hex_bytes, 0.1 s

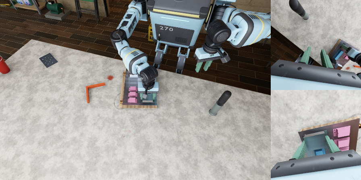R 49 787 520, 0 100 0, -100 0 3, 62. L 316 575 548, -1 100 0, -98 -1 -21, 34. Base. Camera 857, -3 81 59, 100 3 0

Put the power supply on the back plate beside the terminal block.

7F580381A7F87E481C87B800800800800800800B27800800800
